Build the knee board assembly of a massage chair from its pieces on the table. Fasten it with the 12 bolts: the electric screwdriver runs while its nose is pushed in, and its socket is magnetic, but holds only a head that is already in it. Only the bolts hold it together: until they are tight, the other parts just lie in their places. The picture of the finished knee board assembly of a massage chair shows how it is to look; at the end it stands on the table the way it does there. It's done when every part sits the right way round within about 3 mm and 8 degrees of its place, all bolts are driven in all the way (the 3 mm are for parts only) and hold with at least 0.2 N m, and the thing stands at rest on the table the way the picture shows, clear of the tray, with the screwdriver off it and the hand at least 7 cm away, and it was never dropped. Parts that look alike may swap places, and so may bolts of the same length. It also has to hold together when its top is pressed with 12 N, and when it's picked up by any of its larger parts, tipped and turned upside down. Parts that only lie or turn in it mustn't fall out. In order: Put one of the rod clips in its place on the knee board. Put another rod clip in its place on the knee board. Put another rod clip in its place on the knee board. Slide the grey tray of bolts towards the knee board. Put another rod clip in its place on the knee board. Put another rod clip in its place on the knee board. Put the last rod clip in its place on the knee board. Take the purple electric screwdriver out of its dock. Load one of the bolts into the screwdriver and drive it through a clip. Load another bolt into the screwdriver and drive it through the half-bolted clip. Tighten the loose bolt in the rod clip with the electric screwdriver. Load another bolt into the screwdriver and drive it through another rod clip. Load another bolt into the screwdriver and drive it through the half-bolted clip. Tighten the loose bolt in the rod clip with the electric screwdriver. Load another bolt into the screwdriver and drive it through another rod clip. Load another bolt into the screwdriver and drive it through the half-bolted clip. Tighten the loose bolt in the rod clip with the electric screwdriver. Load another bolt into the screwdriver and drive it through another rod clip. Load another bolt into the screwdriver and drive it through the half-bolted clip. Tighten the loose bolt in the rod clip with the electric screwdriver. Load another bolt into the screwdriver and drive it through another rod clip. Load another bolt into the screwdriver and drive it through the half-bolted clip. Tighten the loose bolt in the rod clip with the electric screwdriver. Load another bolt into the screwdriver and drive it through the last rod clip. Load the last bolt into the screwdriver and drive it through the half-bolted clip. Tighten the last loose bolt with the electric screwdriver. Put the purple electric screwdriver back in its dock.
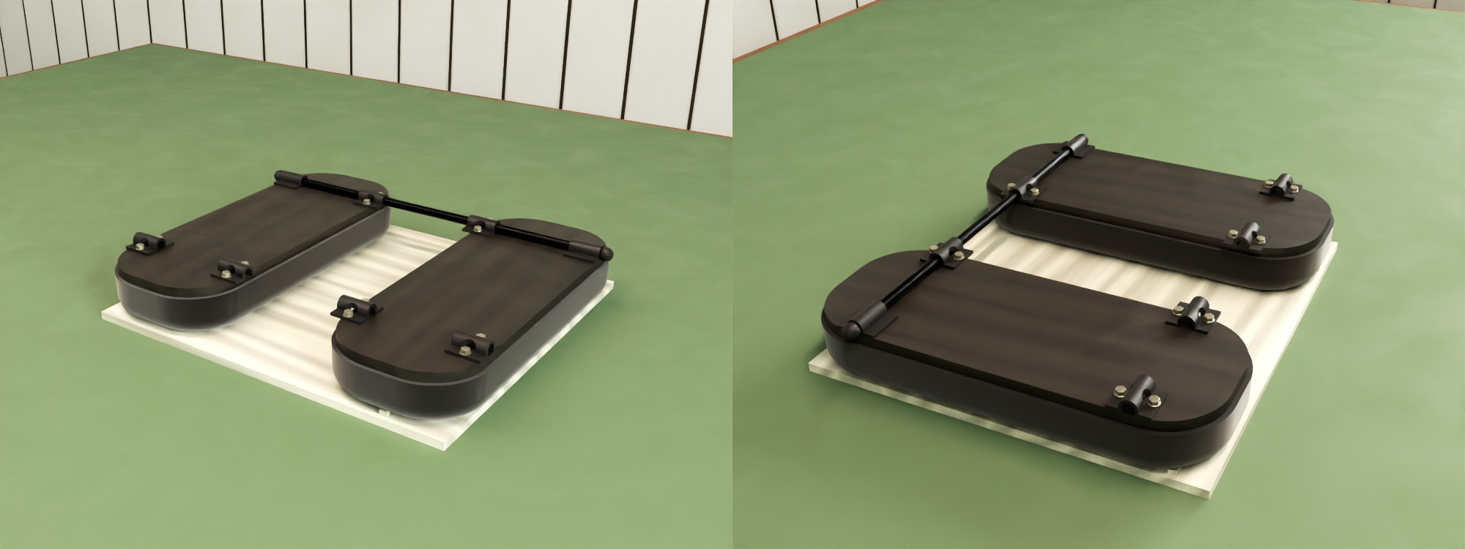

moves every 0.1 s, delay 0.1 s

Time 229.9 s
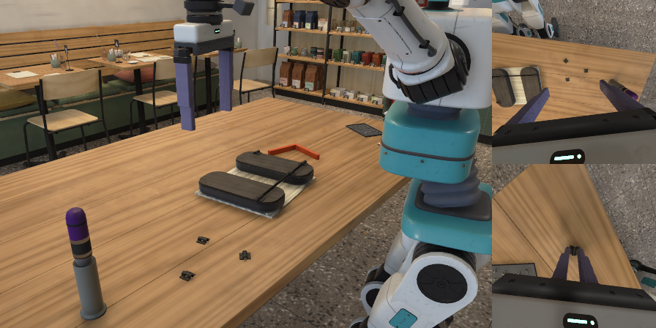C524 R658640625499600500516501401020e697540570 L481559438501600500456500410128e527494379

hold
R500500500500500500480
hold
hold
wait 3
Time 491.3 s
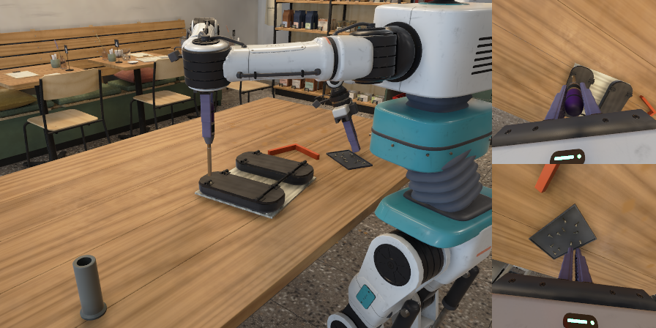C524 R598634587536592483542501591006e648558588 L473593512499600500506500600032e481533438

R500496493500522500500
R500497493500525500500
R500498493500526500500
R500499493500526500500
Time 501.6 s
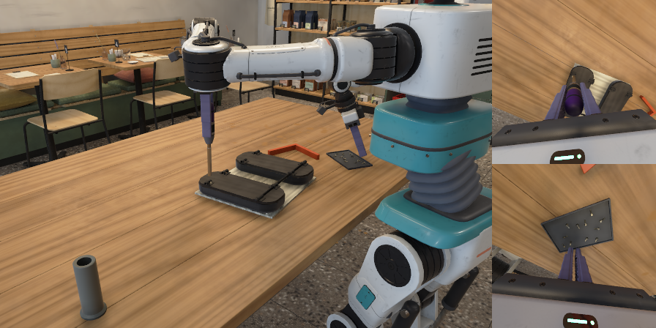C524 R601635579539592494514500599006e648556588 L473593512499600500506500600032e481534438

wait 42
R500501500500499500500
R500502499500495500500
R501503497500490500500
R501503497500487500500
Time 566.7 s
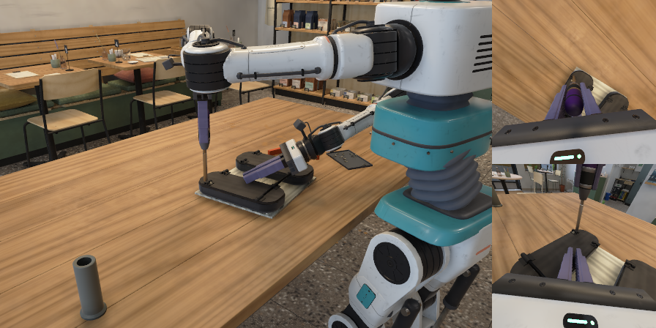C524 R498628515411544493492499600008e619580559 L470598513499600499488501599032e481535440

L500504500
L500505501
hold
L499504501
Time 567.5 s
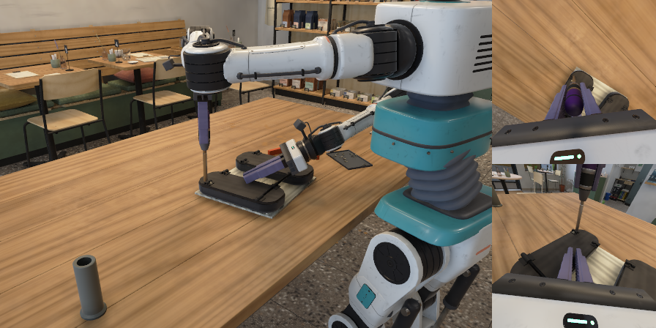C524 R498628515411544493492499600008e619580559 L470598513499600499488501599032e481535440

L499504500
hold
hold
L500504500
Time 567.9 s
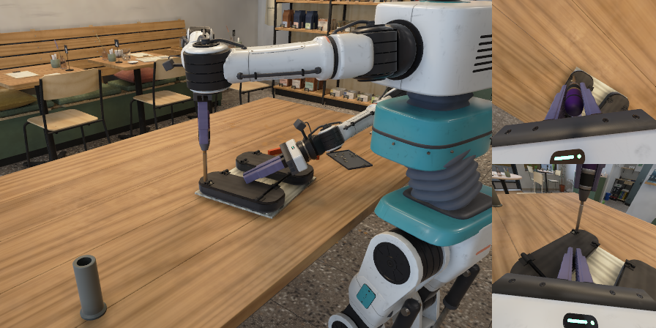C524 R498628515411544493492499600008e619580559 L470598513499600499488501599032e481535440

hold
hold
hold
L500505500
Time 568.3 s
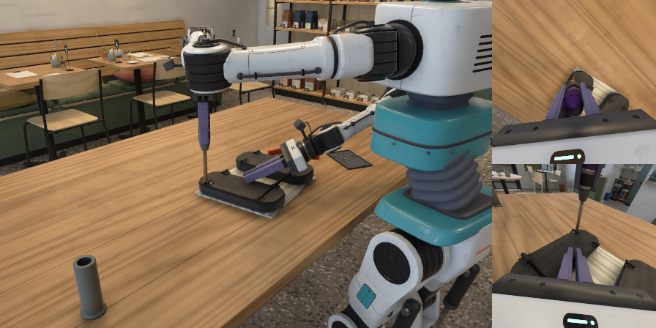C524 R498628515411544493492499600008e619580559 L470598513499600499488500599032e481535440

hold
hold
L499504500
hold
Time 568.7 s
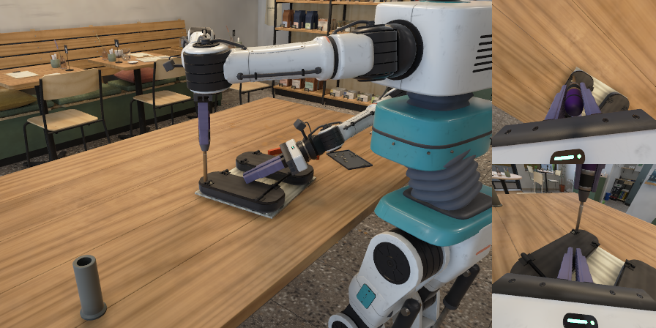C524 R498628515411544493492499600008e619580559 L470599513498600499488500599032e481535440

hold
hold
L499505500
hold
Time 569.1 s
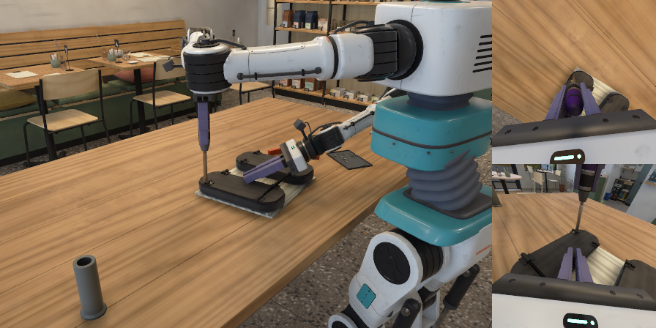C524 R498628515411544493492499600008e619580559 L470599513499600499488500599032e481535440

hold
hold
hold
hold
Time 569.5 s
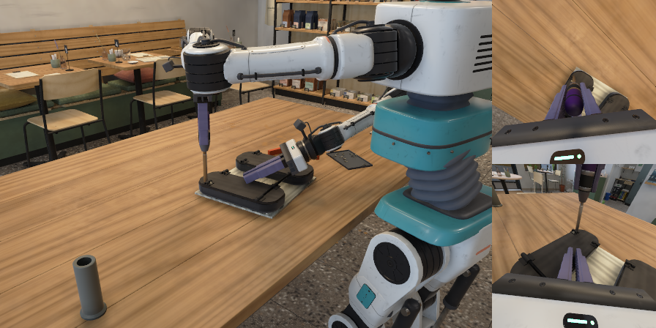C524 R498628515411544493492499600008e619580559 L469599513499600500488500599032e481535440

hold
L500504500
hold
L500505500
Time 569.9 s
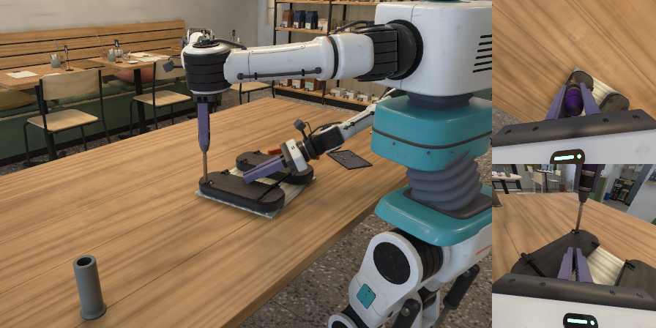C524 R498628515411544493492499600008e619580559 L470599513499600499488500599032e481535440

hold
hold
hold
hold
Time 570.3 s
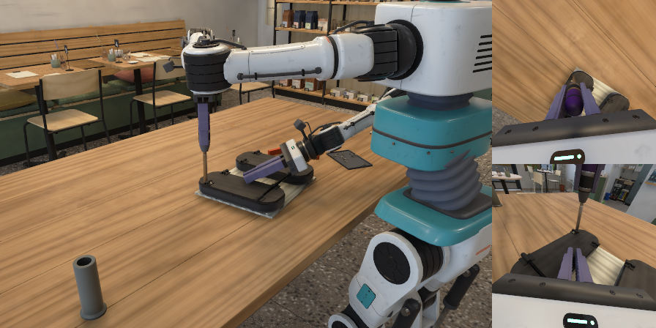C524 R498628515411544493492499600008e619580559 L470599513499600500488500599032e481535440

hold
hold
hold
hold
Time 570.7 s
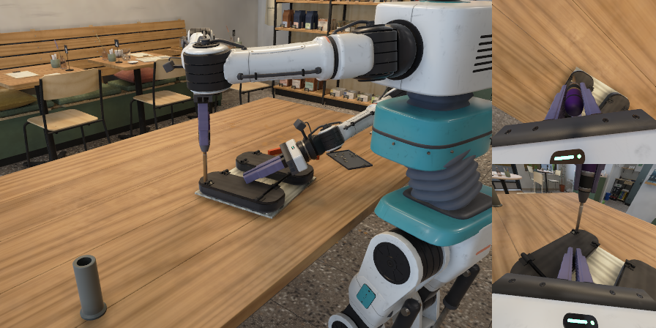C524 R498628515411544493492499600008e619580559 L470599513499600500488500599032e481535440

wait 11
L499499500
L500490500
L505487499
L512485497
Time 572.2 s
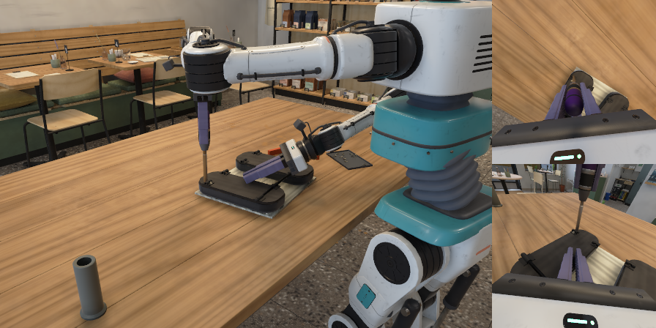C524 R498628515411544493492499600008e619580559 L470597513499600500488500599032e481534439

L514489496
L511493497
L506496498
L502498499
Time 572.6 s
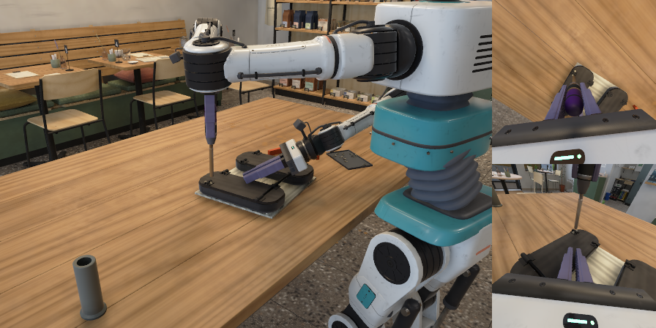C524 R498628515411544493492499600008e619580559 L475593511499600500488500599032e481534437

hold
L500500500
hold
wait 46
L499500500500502500500
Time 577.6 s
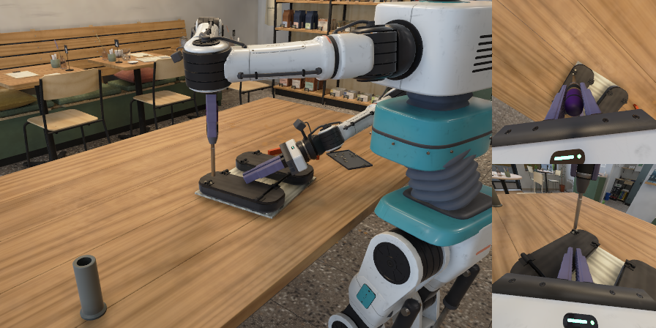C524 R498628515411544493492499600008e619580559 L475593511499600500488500599032e481534437

L498501499500509500500
L498503499500516500500
L498504499500521500500
L497504499500522500500
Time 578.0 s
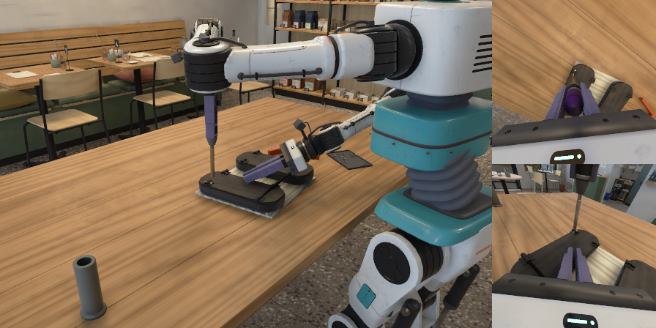C524 R498628515411544493492499600008e619580559 L475594511499600500509500600032e482534437

L497504499500519500500
L498505499500513500500
L499505500500507500500
L500505500
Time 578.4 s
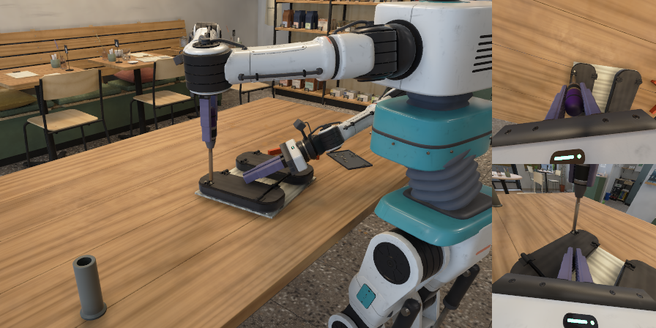C524 R498628515411544493492499600008e619580559 L474596510499600500530500595032e482535436

L500504500
L499503500
L498501501
L498501501
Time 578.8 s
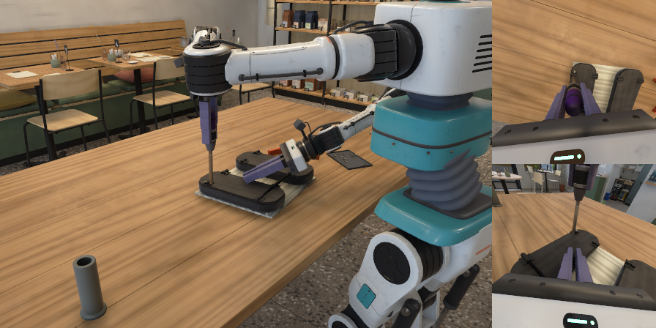C524 R498628515411544493492499600008e619580559 L473598511499600500530500595032e482535436

L498500502
L497499502501499500500
L498499500501496501500
L500499499501492501500
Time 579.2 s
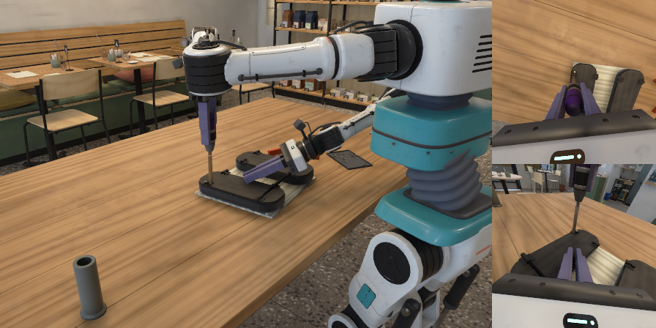C524 R498628515411544493492499600008e619580559 L473598511500600500528500596032e482535437

L500499498501490501500e500496496
L500499498500491501500
L500499500500498501500
L500499501500507500500
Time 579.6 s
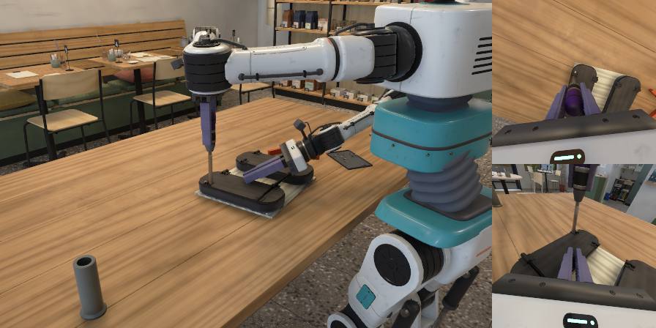C524 R498628515411544493492499600008e619581560 L473598510498600501518500598032e482534436

L500499503500514500500
L500499503500517500500
L500499502500515500500
L499499500501511500500
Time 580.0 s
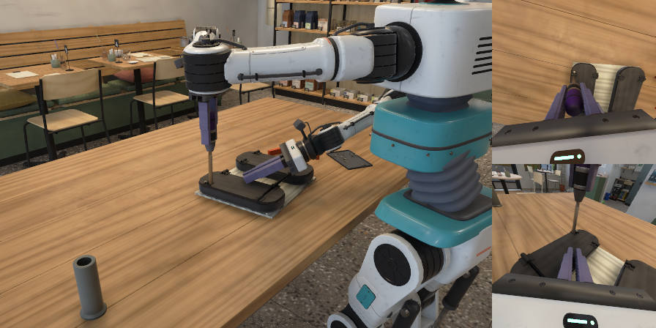C524 R498628515411544493492499600008e619581560 L473598511499600500536501593032e482535437

L499499500501500500500
L499500500501491500500
L499500500501491501500
hold
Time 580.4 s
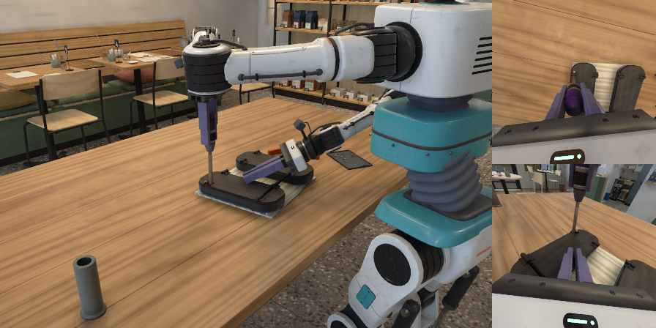C524 R498628515411544493492499600008e619581560 L473598510499600500535500594032e482535436

hold
hold
hold
hold
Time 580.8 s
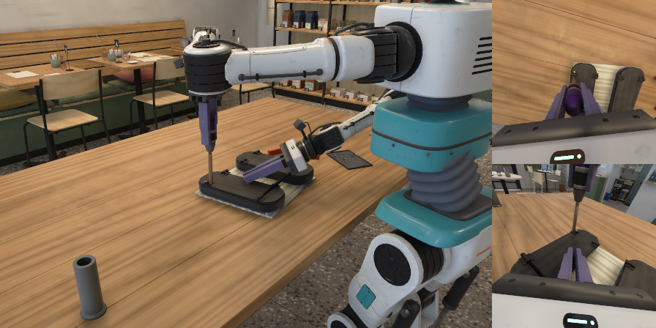C524 R498628515411544493492499600008e619581560 L473598510499600500533500594032e482535436

hold
hold
hold
hold
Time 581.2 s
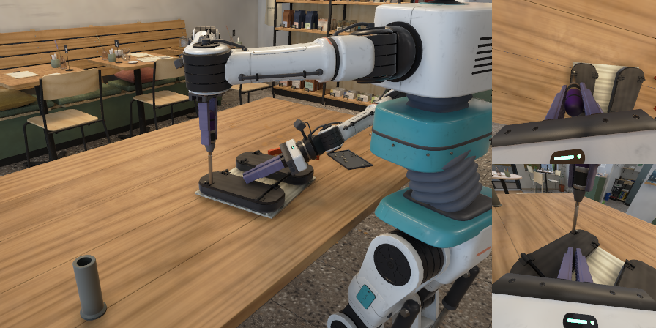C524 R498628515411544493492499600008e619581560 L473598510499600500533500594032e482535436

hold
hold
hold
hold
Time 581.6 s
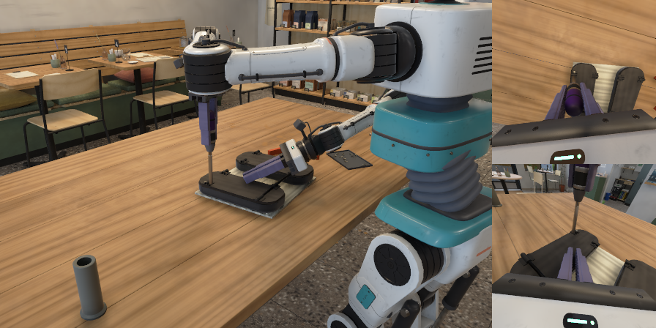C524 R498628515411544493492499600008e619581560 L473598510499600501533500594032e482535436

L499501501
L499503501
L499505500
L500506500
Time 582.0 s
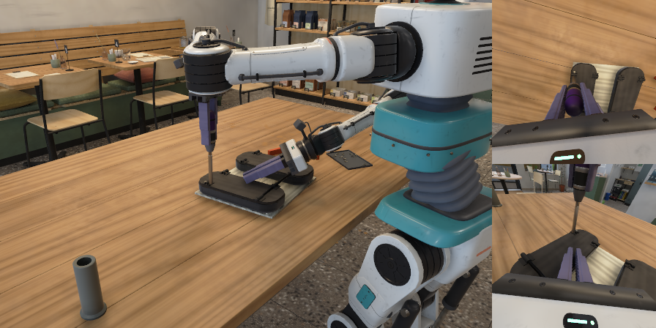C524 R498628515411544493492499600008e619581560 L473598510499600500533500594032e482535436

hold
L499504500500500500500
hold
hold
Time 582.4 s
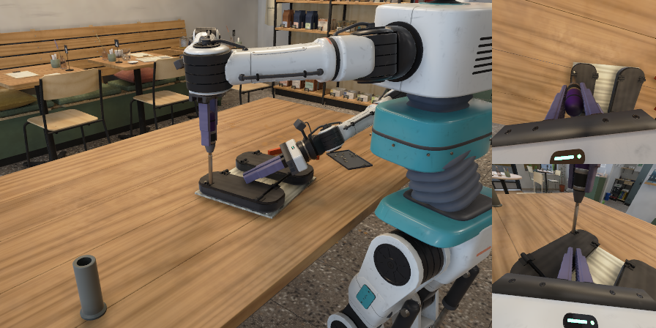C524 R498628515411544493492499600008e619581560 L473599510499600500533500595032e482535436

hold
hold
L500504500
L500505500
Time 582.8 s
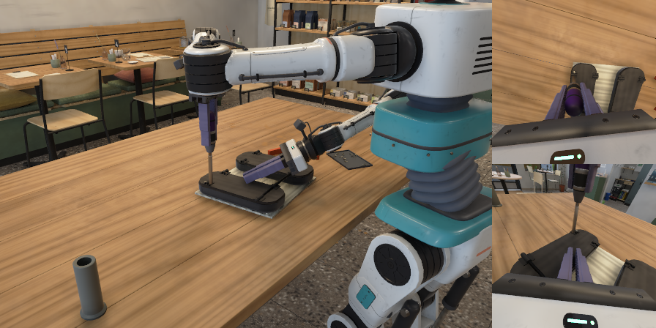C524 R498628515411544493492499600008e619581560 L473599510499600500533500595032e482535436

hold
hold
hold
L500505501
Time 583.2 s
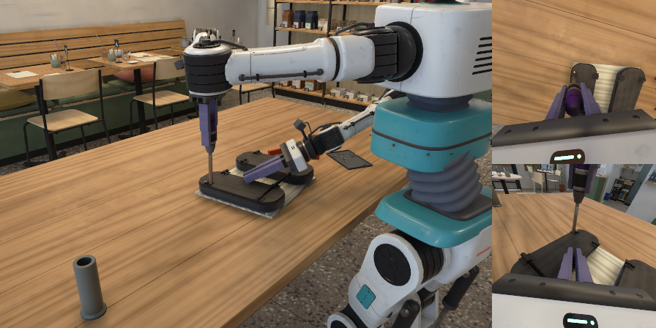C524 R498628515411544493492499600008e619581560 L473599510499600500533500595032e482535436

hold
L499505501
hold
hold
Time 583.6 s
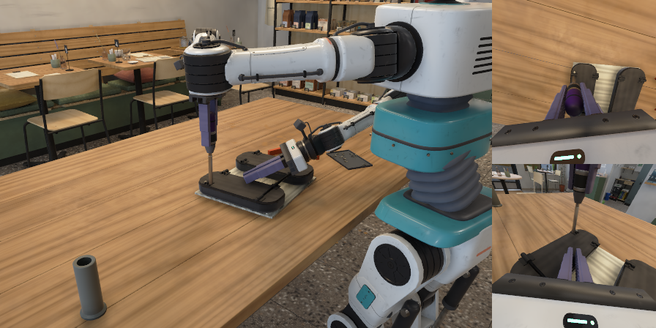C524 R498628515411544493492499600008e619581560 L473599511499600500532500595032e482535436

hold
L500505500
hold
hold
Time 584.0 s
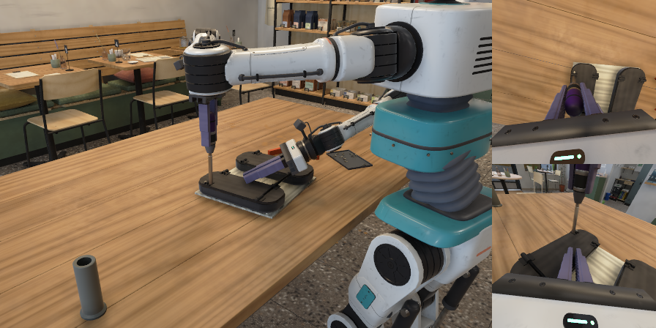C524 R498628515411544493492499600008e619581560 L473599510499600500533500595032e482535436

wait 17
L499500500
L500494500
L501490500
L502485499
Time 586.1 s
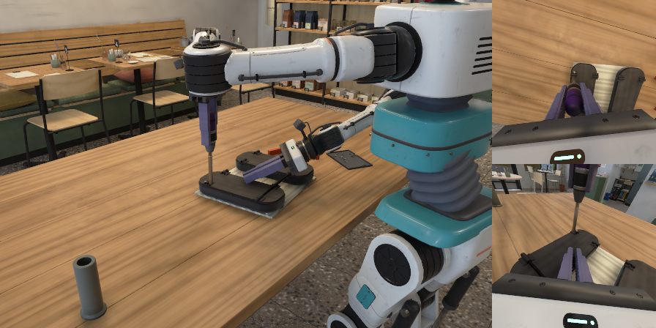C524 R498628515411544493492499600008e619581560 L473597510499600500533500594032e482535436

L504485499
L504492499
L502496500
hold
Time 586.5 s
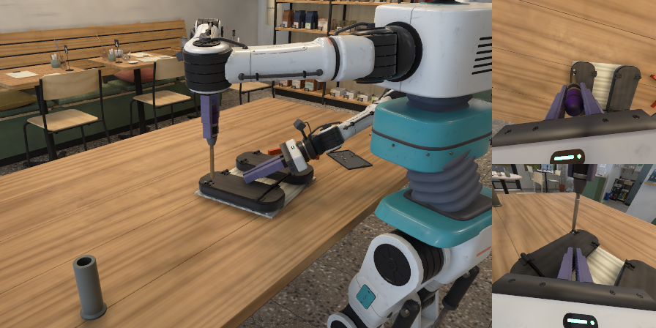C524 R498628515411544493492499600008e619581560 L475593510498600501533500594032e482534436

L500499500
hold
hold
hold
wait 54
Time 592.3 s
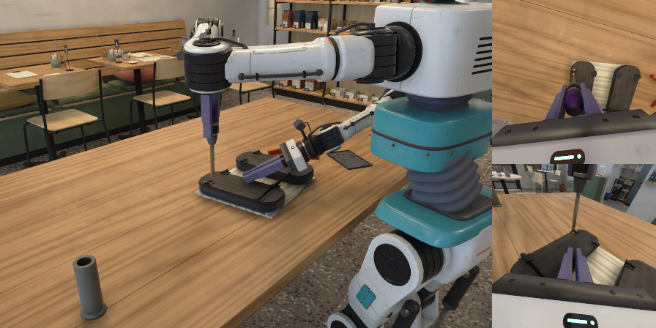C524 R498628515411544493492499600008e619581560 L475593510499600501533500594032e482534436

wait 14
R501502502
R501494503
R505485506500501498500
R515477512500501497500
R526477519500502494500
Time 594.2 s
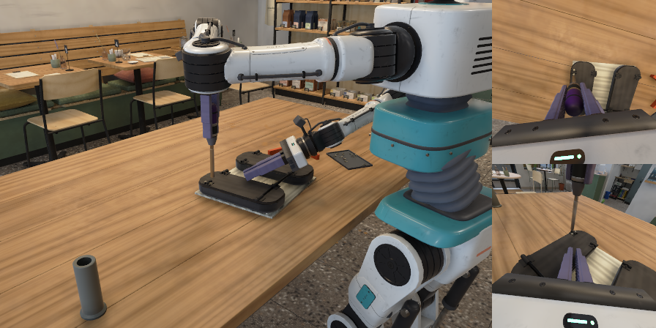C524 R500624517412546494493499600008e620576565 L475593510499600501533500594032e482534436

R535482524500503489500
R540487526500504485500
R541490528500505483500
R541492529500506482500
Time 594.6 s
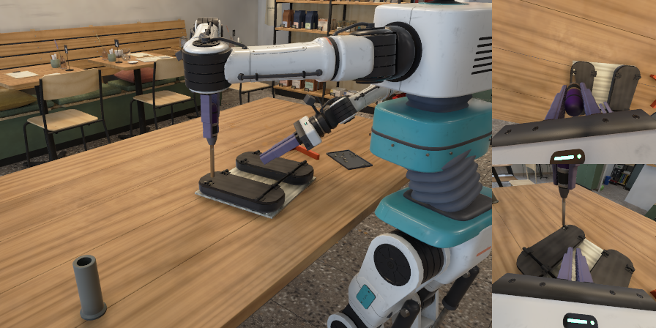C524 R515616527420560498498500600008e625561579 L475593510499600501533500594032e482534436

R541495528500506481500
R540496527499505481500e511468515
R540497527499505481500
R540498526498505481500
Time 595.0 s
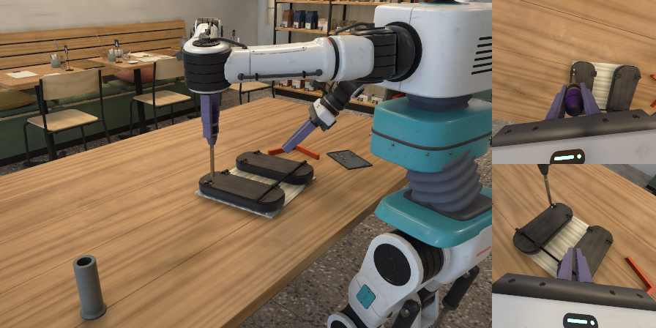C524 R533614539439579503506500600008e630547586 L475593510499600501533500594032e482533436

R540498526498505481500
R540498526498505481500
R539499528497506481500
R539501529497506481500
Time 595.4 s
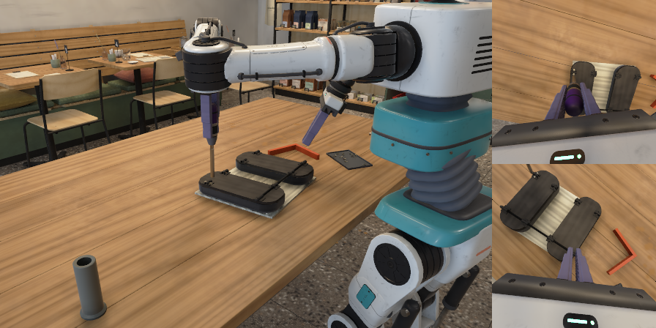C524 R550613551463593505513500599008e636537590 L475593510499600501533500594032e482533436

R541503528497505481500
R541504527496505482500
R540506527496506482500
R540507527496506482500
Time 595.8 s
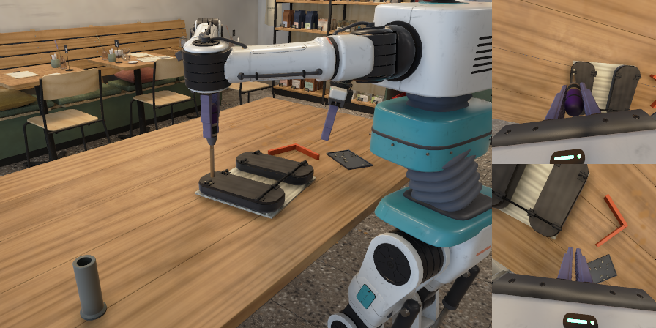C524 R567614563489599501522501598008e643534592 L475593510499600501533500594032e482533436

R539509526496505482500
R539511526495505482500
R538514525495505482500
R535518524495505483500e498506499
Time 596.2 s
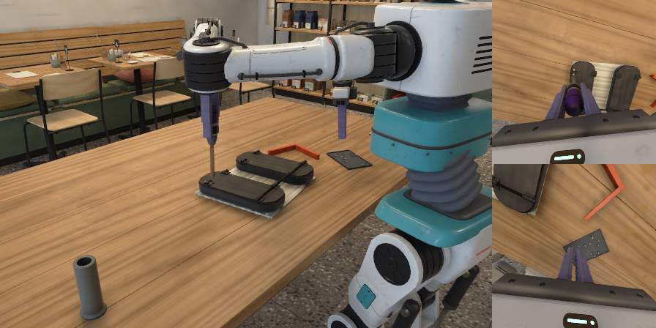C524 R584618575516599494530501596008e645536592 L475593510499600501533500594032e482533436

R530522522495504485500
R523524519497503488500
R516526512498502493500
R509524507499501497500
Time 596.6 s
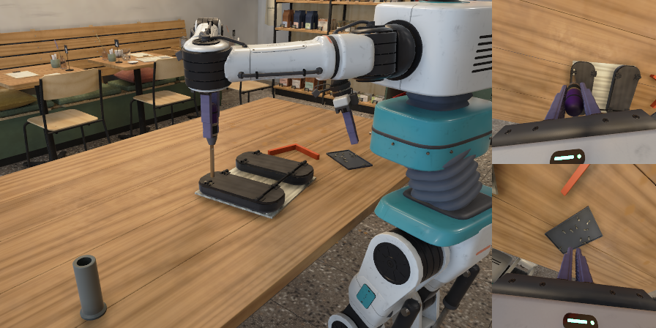C524 R596628583535593486535501594008e643541591 L475593510499600501533500594032e482533436

R504518504
R501512502
R500506501501500500500
hold
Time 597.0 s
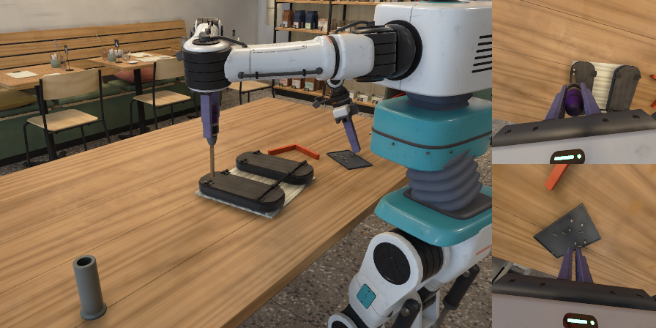C524 R598635585536592485536501593008e642544590 L475593510499600501533500594032e482533436

hold
hold
hold
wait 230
R499497500500502500500
